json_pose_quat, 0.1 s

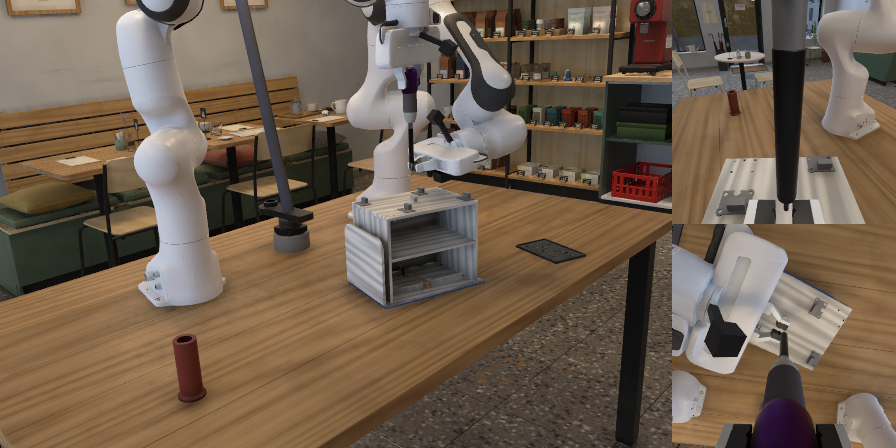R 430 9 1219, 0 0 -100, 14 -99 0, 36. L 435 20 1034, -34 -93 -16, -94 34 0, 10. Camera 1324 -1063 1343, -70 65 -30, 69 72 -6
{"right": {"position": [0.430, 0.009, 1.219], "rotation": [0.002, -0.997, -0.071, -0.002], "gripper": 0.036}, "left": {"position": [0.435, 0.020, 1.034], "rotation": [0.530, 0.438, -0.624, 0.372], "gripper": 0.010}}

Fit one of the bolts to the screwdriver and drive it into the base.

{"right": {"position": [0.430, 0.008, 1.220], "rotation": [0.003, -0.997, -0.071, 0.000], "gripper": 0.027}, "left": {"position": [0.439, 0.031, 1.035], "rotation": [0.530, 0.438, -0.623, 0.372]}}
